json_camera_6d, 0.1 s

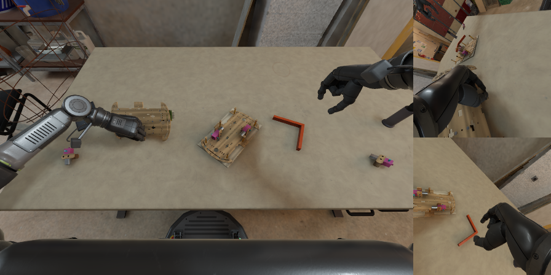R 332 -97 446, 0 53 85, -17 -84 52, 23, tips 15 20 124, 15 73 125, 7 44 74, -10 40 66, -22 39 59. L -272 6 650, 11 37 92, -99 -7 15, 0, tips 15 -38 124, 16 -57 125, 6 -43 74, -10 -40 66, -21 -39 59. Base. Head 0 55. Camera 587, 0 -53 -85
{"right": {"position": [0.332, -0.097, 0.446], "rotation": [-0.985, 0.147, -0.092, -0.173, -0.837, 0.518], "gripper": 0.023, "thumb": [0.015, 0.020, 0.124], "index": [0.015, 0.073, 0.125], "middle": [0.007, 0.044, 0.074], "ring": [-0.010, 0.040, 0.066], "little": [-0.022, 0.039, 0.059]}, "left": {"position": [-0.272, 0.006, 0.650], "rotation": [-0.122, 0.927, -0.356, -0.986, -0.071, 0.151], "gripper": 0.000, "thumb": [0.015, -0.038, 0.124], "index": [0.016, -0.057, 0.125], "middle": [0.006, -0.043, 0.074], "ring": [-0.010, -0.040, 0.066], "little": [-0.021, -0.039, 0.059]}, "base": [0.000, 0.000, 0.000], "head": [0.001, 0.959]}

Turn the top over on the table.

{"right": {"position": [0.332, -0.097, 0.446], "rotation": [-0.985, 0.147, -0.092, -0.173, -0.837, 0.518], "gripper": 0.023, "thumb": [0.015, 0.020, 0.124], "index": [0.015, 0.073, 0.125], "middle": [0.006, 0.044, 0.075], "ring": [-0.010, 0.040, 0.066], "little": [-0.021, 0.039, 0.059]}, "left": {"position": [-0.272, 0.008, 0.642], "rotation": [-0.139, 0.934, -0.329, -0.989, -0.117, 0.087], "gripper": 0.000, "thumb": [0.015, -0.036, 0.124], "index": [0.016, -0.058, 0.125], "middle": [0.006, -0.043, 0.075], "ring": [-0.010, -0.040, 0.066], "little": [-0.021, -0.039, 0.059]}, "base": [0.000, 0.000, 0.000], "head": [0.001, 0.959]}
